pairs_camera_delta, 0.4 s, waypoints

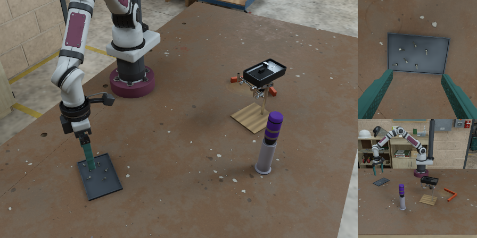R -244 92 904, 0 76 65, 42 59 -69, 80. Camera 767, 1 -75 -66

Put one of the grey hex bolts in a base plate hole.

position x=+0 y=+9 z=+8 rotation rx=-0.1 ry=-1.6 rz=-1.2 grip=-40
